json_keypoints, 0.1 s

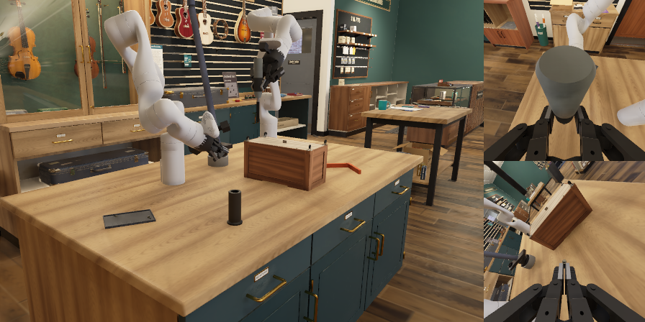R 384 -388 191, -8 88 -46, 69 -29 -66, 2. L 409 -219 405, 10 -75 -66, -99 -14 0, 30. Camera 1226 -1304 464, -62 75 -24, 77 64 1
{"right": {"points": [393.2, -494.1, 246.6, 376.5, -384.8, 198.7, 391.4, -391.0, 184.3]}, "left": {"points": [397.0, -128.7, 483.3, 384.3, -221.9, 404.8, 433.9, -215.1, 404.7]}}

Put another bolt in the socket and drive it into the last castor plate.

{"right": {"points": [399.6, -479.9, 246.8, 382.6, -368.1, 205.4, 398.4, -371.9, 193.6]}, "left": {"points": [397.1, -128.5, 484.0, 399.3, -219.7, 405.4, 419.1, -217.0, 405.4]}}
